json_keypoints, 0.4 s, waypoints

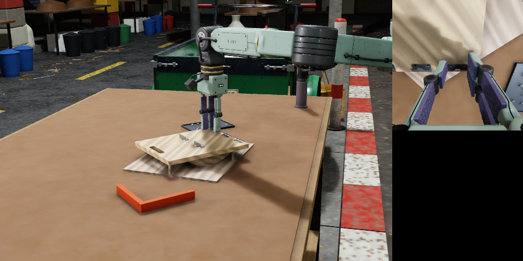R 759 52 63, 0 0 -100, 74 -68 0, 32. Base. Camera 386 1511 483, 27 -92 -28, -96 -27 -2
{"arm": {"points": [758.5, 52.1, 182.9, 739.6, 69.8, 62.9, 777.7, 34.7, 62.9]}, "base": [0.0, 0.0, 0.000]}

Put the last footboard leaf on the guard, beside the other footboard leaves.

{"arm": {"points": [758.3, 52.1, 182.9, 743.1, 66.6, 63.0, 773.7, 38.4, 62.9]}}
